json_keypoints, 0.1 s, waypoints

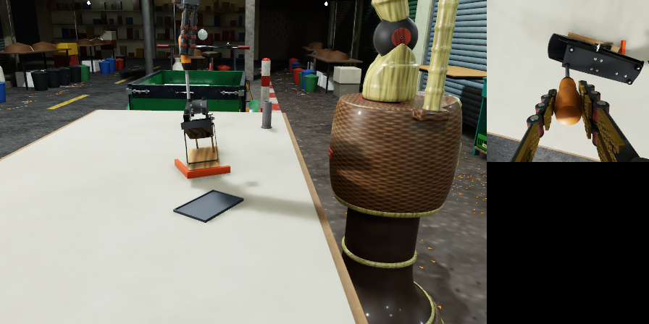R 681 -8 342, 10 5 -99, -41 91 1, 36. Base. Camera 454 1289 400, 3 -95 -31, -100 -3 1
{"arm": {"points": [669.9, -13.5, 461.7, 692.9, -33.0, 342.3, 669.9, 17.7, 342.6]}, "base": [0.0, 0.0, 0.000]}

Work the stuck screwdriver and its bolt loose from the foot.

{"arm": {"points": [671.0, -12.0, 459.5, 699.0, -47.4, 339.5, 661.9, 34.5, 340.4]}, "base": [-0.1, 0.0, 0.000]}
